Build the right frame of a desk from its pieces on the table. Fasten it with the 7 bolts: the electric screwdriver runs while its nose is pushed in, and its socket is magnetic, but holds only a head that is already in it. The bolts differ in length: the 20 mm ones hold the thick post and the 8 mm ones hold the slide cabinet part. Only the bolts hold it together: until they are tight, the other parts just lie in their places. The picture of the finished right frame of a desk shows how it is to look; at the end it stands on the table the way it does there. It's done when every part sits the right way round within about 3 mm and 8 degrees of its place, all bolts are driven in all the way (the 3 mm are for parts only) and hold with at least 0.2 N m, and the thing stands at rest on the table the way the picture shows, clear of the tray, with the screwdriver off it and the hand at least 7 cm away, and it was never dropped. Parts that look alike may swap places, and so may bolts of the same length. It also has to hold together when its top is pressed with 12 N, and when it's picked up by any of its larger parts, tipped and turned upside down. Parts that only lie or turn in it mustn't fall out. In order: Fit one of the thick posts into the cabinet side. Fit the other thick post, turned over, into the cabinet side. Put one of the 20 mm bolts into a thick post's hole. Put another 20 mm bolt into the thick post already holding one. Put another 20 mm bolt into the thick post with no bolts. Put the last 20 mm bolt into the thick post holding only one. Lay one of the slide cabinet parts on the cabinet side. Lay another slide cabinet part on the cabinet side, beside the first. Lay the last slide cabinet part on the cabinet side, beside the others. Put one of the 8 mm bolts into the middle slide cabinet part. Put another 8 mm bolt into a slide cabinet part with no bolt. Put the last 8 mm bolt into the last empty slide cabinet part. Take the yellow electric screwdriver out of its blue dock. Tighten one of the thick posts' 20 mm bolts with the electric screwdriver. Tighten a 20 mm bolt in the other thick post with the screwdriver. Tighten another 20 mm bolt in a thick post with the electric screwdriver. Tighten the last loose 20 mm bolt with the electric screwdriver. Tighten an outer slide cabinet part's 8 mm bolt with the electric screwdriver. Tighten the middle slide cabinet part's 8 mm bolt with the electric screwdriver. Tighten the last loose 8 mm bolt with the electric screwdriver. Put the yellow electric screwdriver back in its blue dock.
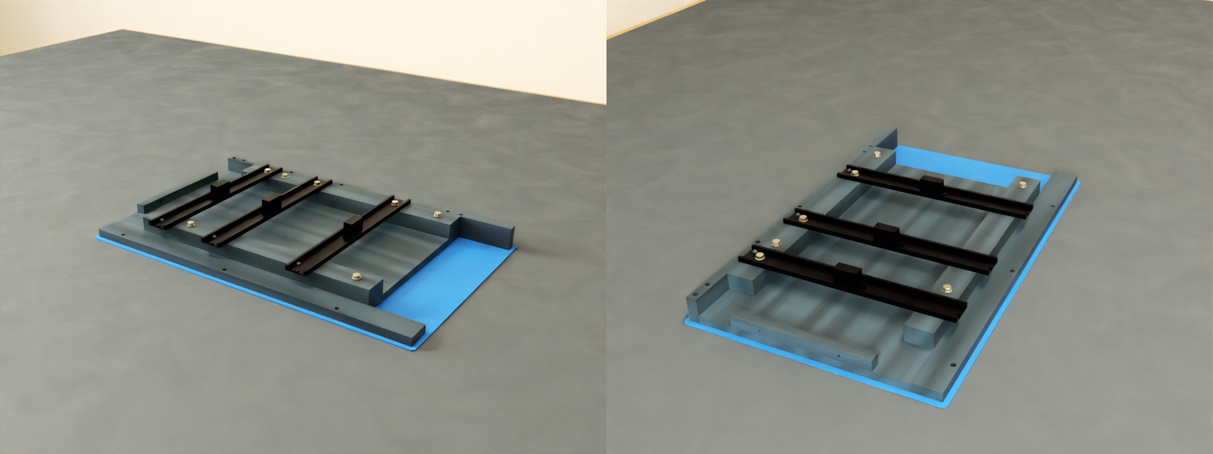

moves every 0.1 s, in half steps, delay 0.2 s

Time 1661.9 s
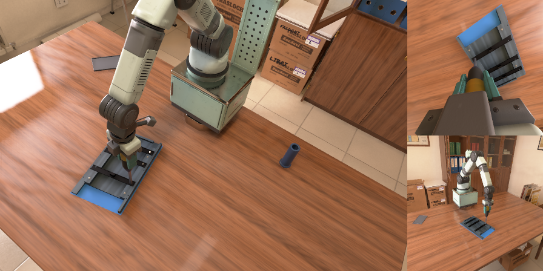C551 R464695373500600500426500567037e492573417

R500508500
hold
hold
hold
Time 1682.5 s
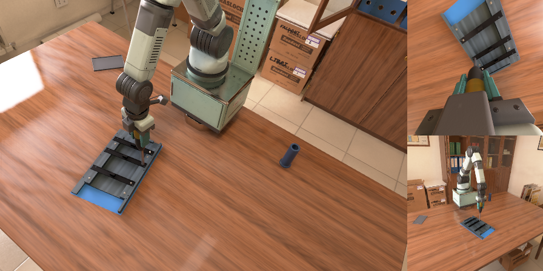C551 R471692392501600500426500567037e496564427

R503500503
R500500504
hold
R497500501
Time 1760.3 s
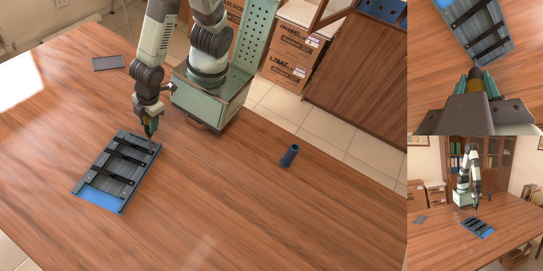C551 R477691407500600500426500567036e499559435

hold
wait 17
R500500500
hold
hold
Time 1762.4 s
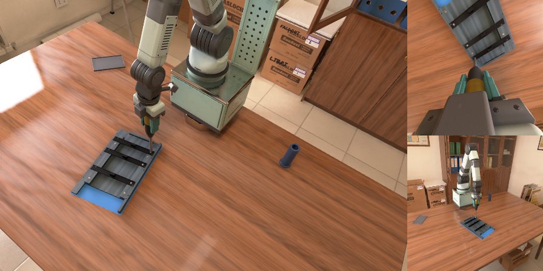C551 R477692407500600500426500567036e499560435

hold
R500500500
hold
R498500499
hold
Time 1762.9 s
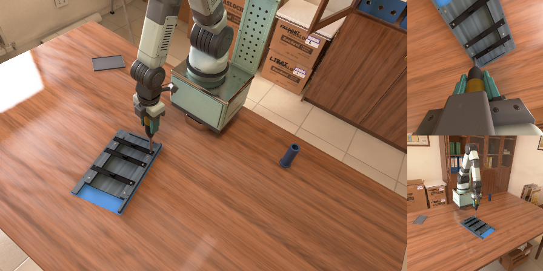C551 R477692407500600500426500567036e499560435

R496498498
R497500497
R497500497
R496500498
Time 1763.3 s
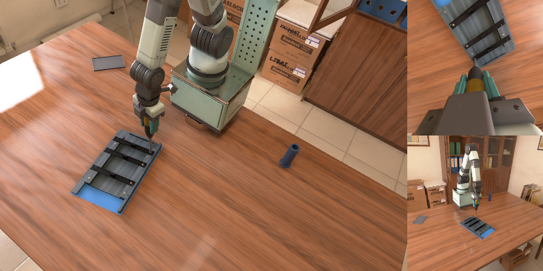C551 R477692407500600500426500567036e498560434

R496500498
hold
hold
R499500502
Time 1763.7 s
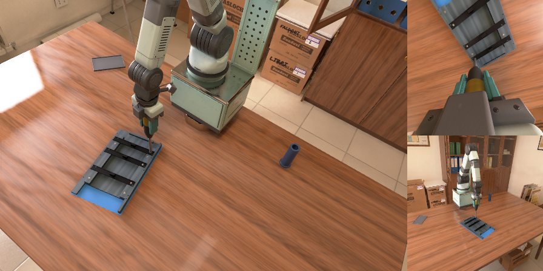C551 R476692406501600501426500567036e498560434

R500500504
R503500503
R504500502
R504500500
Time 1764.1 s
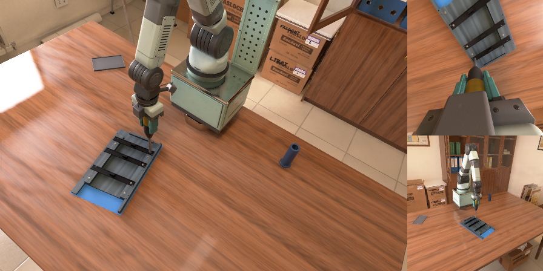C551 R477692407500600499426501567036e498560435

R503500499
R501500498
R499500497
R498500499
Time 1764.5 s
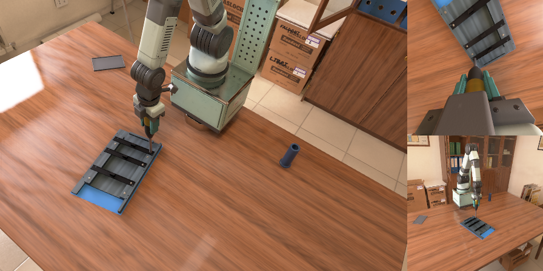C551 R477692406500600500426500567036e499560434

hold
hold
hold
hold
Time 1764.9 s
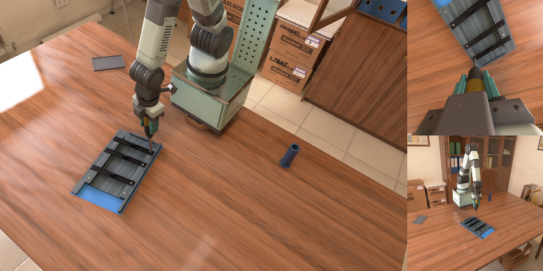C551 R477692406500600500426500567036e498560434

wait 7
R500502500
R500504500
hold
R500504500
R500504500
R500506500
hold
hold
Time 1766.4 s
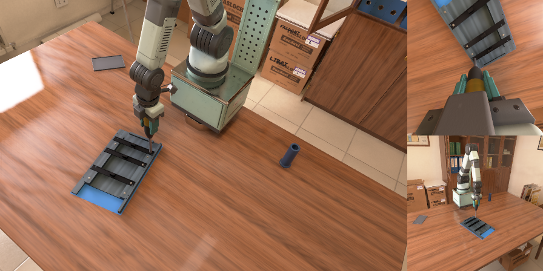C551 R477693406500600500426500567036e498560434

hold
hold
R500506500
hold
hold
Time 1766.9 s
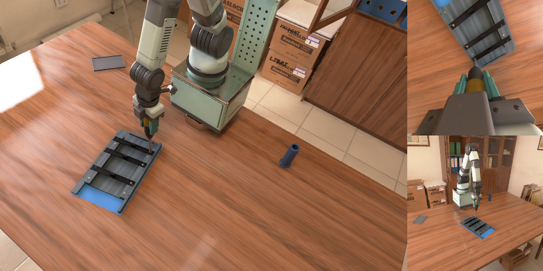C551 R477693406500600500426500567036e498560434

hold
hold
hold
hold
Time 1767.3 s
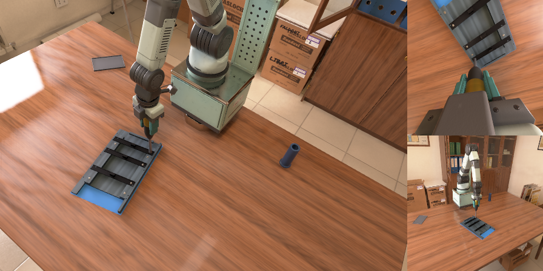C551 R477693406500600500426500567036e498561434

hold
hold
hold
hold
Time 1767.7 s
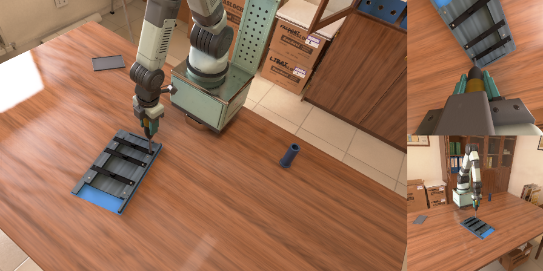C551 R477693406500600500426500567036e498561434

R502504501
hold
R502506501
hold
hold
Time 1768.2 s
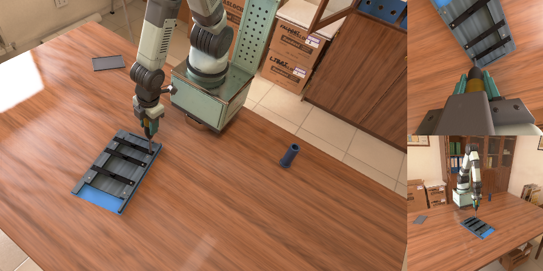C551 R477693406500600500426500567036e498561433

R502506501
hold
hold
R500506500
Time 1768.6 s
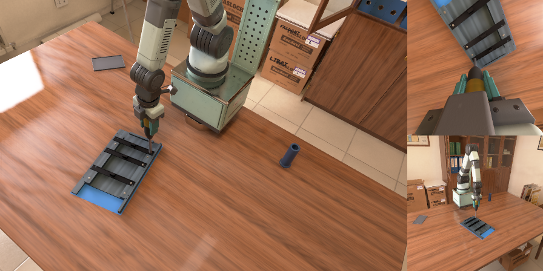C551 R477694406500600500426500567036e498561433

hold
hold
R502506501
hold
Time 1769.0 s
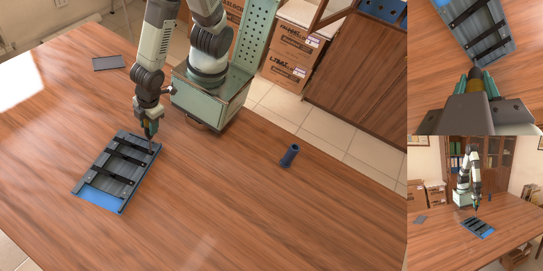C551 R477694406500600500426500567036e497561433

hold
hold
R502506501
hold
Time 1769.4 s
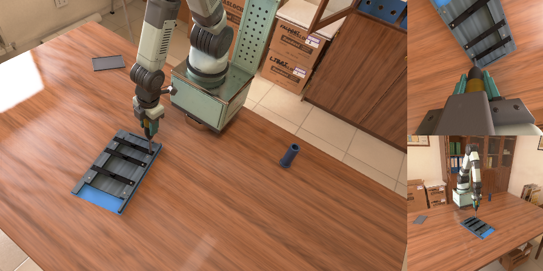C551 R477694406500600500426500567036e498561433

hold
hold
R500506500
hold
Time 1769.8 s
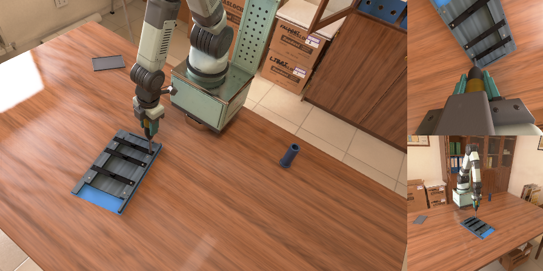C551 R477694406500600500426500567036e498561433

R502506501
hold
R502506501
hold
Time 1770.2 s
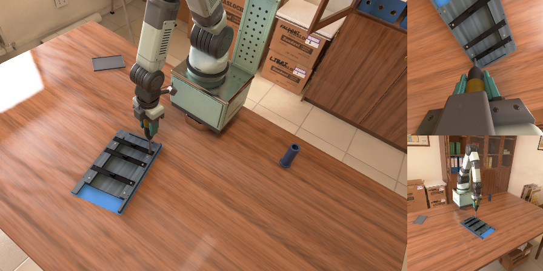C551 R477694406500600500425500566036e497561433

hold
hold
hold
hold
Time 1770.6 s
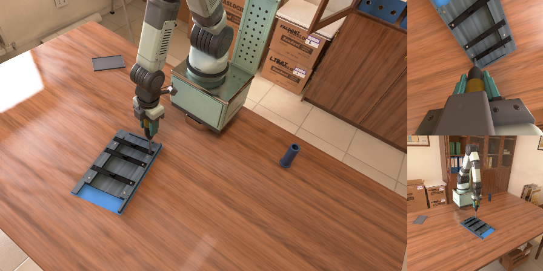C551 R477695406500600500426500567036e497561433

hold
hold
hold
hold
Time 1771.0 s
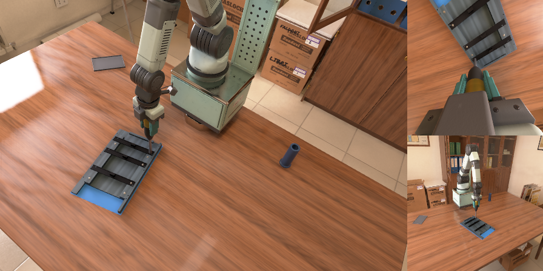C551 R477695406500600500426500567036e497561433

hold
hold
hold
hold
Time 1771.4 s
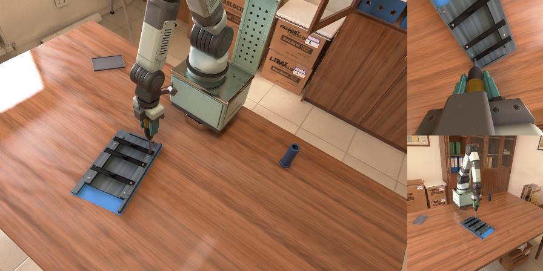C551 R477695406500600500426500567036e497561433

hold
hold
hold
hold
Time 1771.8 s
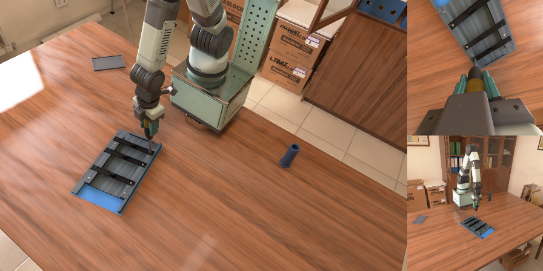C551 R477695406500600500426500567036e497561433

hold
hold
hold
hold
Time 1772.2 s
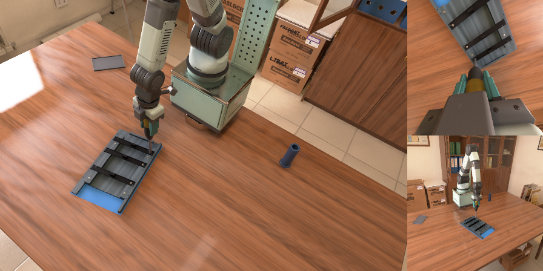C551 R477695406500600500426500567036e497561433

hold
hold
hold
hold
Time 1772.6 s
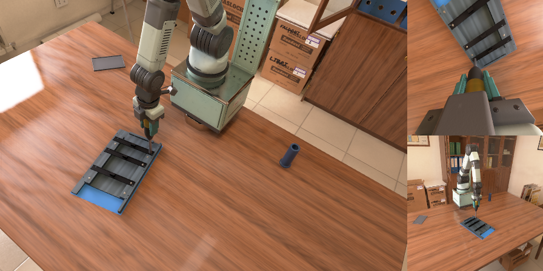C551 R477695406500600500426500567036e497561433

hold
hold
hold
hold
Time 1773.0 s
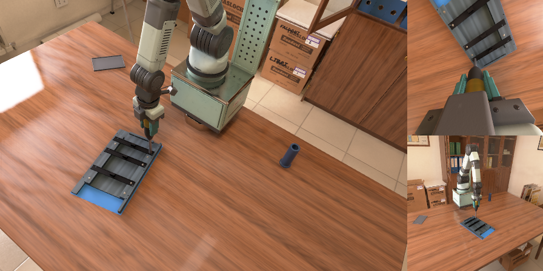C551 R477695406500600500426500567036e497561433

hold
hold
hold
hold
